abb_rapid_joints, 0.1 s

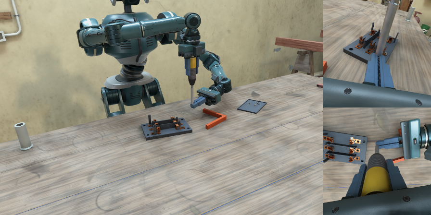R joints 97 -9 -87 64 -84 95 -117, 455 119 231, -1 0 -100, -18 98 0, 35. L joints 20 45 -36 91 -53 54 -88, 451 129 72, 17 -96 -22, -99 -17 0, 2. Torso joints 356. Base. Camera 1364 -434 529, -84 37 -40, 43 90 -6
T_ROB_R: MoveAbsJ [97.2,-9.0,-86.5,63.5,-84.1,95.3,-117.2], vmax, fine, tool0;
T_ROB_R: g_MoveTo 34.6;
T_ROB_L: MoveAbsJ [20.0,45.5,-36.3,91.0,-53.4,54.2,-88.4], vmax, fine, tool0;
T_ROB_L: g_MoveTo 1.8;
Set_torso [355.6];
Set_base [0.0,0.0,0.0];

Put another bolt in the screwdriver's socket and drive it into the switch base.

T_ROB_R: MoveAbsJ [97.3,-9.0,-86.4,63.5,-84.0,95.4,-117.1], vmax, fine, tool0;
T_ROB_R: g_MoveTo 20.2;
T_ROB_L: MoveAbsJ [19.9,45.5,-36.3,91.1,-53.4,54.1,-88.4], vmax, fine, tool0;
T_ROB_L: g_MoveTo 0.0;
Set_base [0.1,0.0,0.0];
